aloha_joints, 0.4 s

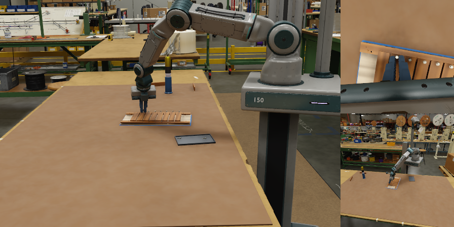R joints 86 73 -30 75 26 26 37, -148 -624 37, -30 -16 -94, -46 89 0, 6. Torso joints 611. Base. Camera 1535 27 547, -92 -28 -28, -29 96 -2
[1.499, 1.269, -0.518, 1.317, 0.454, 0.450, 0.642, 0.06, 0.611, 0.000, 0.000, 0.000]

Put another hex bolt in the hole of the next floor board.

[1.500, 1.273, -0.517, 1.314, 0.454, 0.449, 0.642, 0.00, 0.611, 0.000, 0.000, 0.000]
